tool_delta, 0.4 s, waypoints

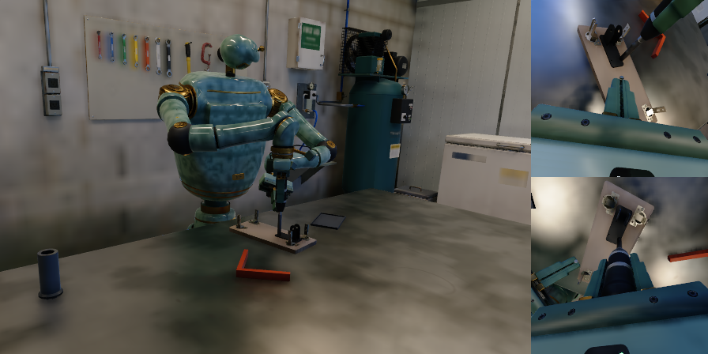R 57 304 1142, 0 100 0, -5 0 -100, 33. L 52 368 1248, 3 55 -83, -90 -34 -26, 2. Base. Camera 447, 1 21 98, 100 -4 0

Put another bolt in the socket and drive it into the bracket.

R499500504500499500467 L477510517497509546498 B500500500
